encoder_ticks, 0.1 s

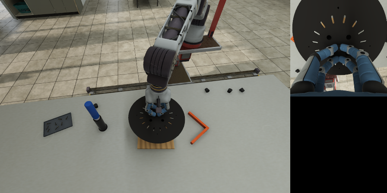R joints 32 58 46 0 76 66, 935 -399 188, 0 0 -100, -14 -99 0, 2, tips 18 -8 147, 18 10 147, -18 6 146, -18 -5 146. Torso joints 380. Base. Camera 1234 -475 672, -62 6 -78, 13 99 -3
2411,2709,2566,2048,2917,2799,2,18,-8,147,18,10,147,-18,6,146,-18,-5,146,380,0,0,2048

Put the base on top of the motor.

2411,2717,2558,2052,2921,2797,0,18,8,139,18,-13,135,-18,-13,136,-18,14,135,380,0,0,2048
